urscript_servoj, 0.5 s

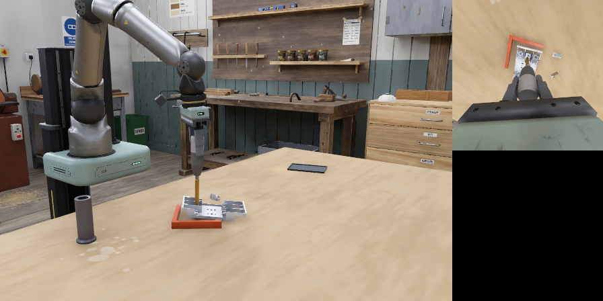R joints 29 29 35 101 -17 54 -47, 553 -3 196, 2 5 -100, -87 50 1, 36. Torso joints 485. Base. Camera 1281 -792 430, -61 76 -22, 78 62 0
servoj([0.5002, 0.5093, 0.6153, 1.7702, -0.2898, 0.9350, -0.8242])
rq_move(172)
set_torso([0.485])
set_base([0.000, 0.000, 0.0000])

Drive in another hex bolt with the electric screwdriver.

servoj([0.5065, 0.5246, 0.6094, 1.7409, -0.2944, 0.9422, -0.8407])
rq_move(254)
